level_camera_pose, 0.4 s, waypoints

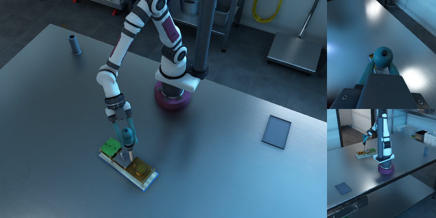R -123 925 510, 26 76 -59, -92 0 -40, 37. Camera 1128, 0 82 58, 100 0 0
R469731377526576441408500460037

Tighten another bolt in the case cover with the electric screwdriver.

R469731377526576441408500460000
